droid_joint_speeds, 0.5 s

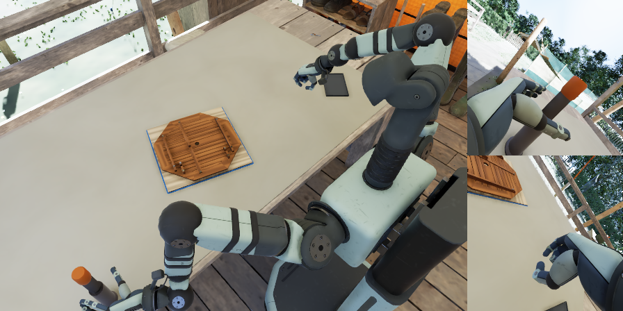R joints 164 23 -5 116 4 -11 -30, 503 -287 151, 0 0 -100, 99 17 0, 6, tips 15 26 91, 15 53 92, 5 37 62, -8 34 55. L joints 135 41 -36 119 50 90 143, 359 633 147, 97 25 6, 26 -97 -2, 81, tips 13 10 103, 17 -85 105, 3 -89 105, -11 -90 102. Torso joints 582. Base. Camera -74 531 994, 48 -39 -79, -66 -75 -4

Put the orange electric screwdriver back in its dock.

done
